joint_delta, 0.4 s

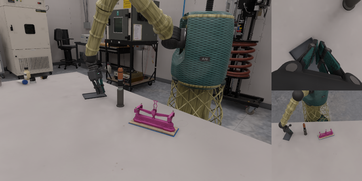R joints 130 25 -55 119 -120 48 -14, 344 -643 42, 4 30 -95, 99 -16 -1, 6. Torso joints 605. Camera 1378 -160 429, -92 -22 -32, -24 97 3

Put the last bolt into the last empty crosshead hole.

R503466517476456597579494 T501
